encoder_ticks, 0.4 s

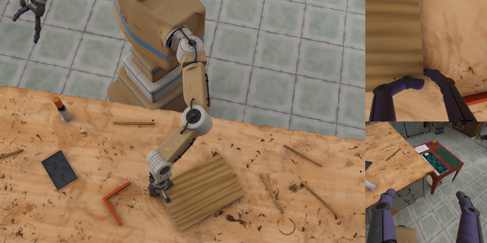R joints 138 54 -121 138 -64 -25 -105, 458 -295 230, 74 6 -67, 8 -100 0, 126, tips 0 -74 146, 0 74 147. L joints 103 60 -119 64 -66 9 -94, 434 575 23, 13 7 -99, 98 -18 11, 0, tips 0 1 147, 0 -11 109. Torso joints 409. Base. Camera 610 888 1742, -25 -27 -93, -77 63 2
3621,2666,673,3623,1318,1769,849,126,0,-74,146,0,74,147,3214,2731,690,2781,1300,2145,981,0,0,1,147,0,-11,109,409,0,0,2048

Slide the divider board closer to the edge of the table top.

3621,2666,673,3624,1318,1769,850,126,0,-74,146,0,74,147,3234,2782,698,2871,1283,2107,990,0,0,-4,144,0,-11,108,409,0,0,2048
